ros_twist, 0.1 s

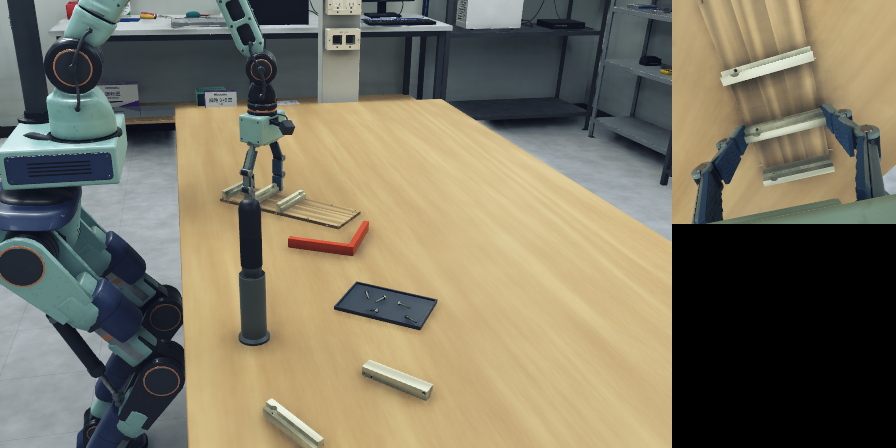R 400 -13 786, -1 1 -100, -67 -75 0, 100. Base. Camera 236 -1452 1330, 21 89 -40, 98 -22 2

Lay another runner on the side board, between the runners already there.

twist: {linear: {x: -0.001, y: 0.006, z: -0.012}, angular: {x: 0.00, y: 0.00, z: 0.00}}
gripper: {position: 0.090}
cmd_vel: {linear: {x: 0.000, y: 0.000}, angular: {z: 0.00}}
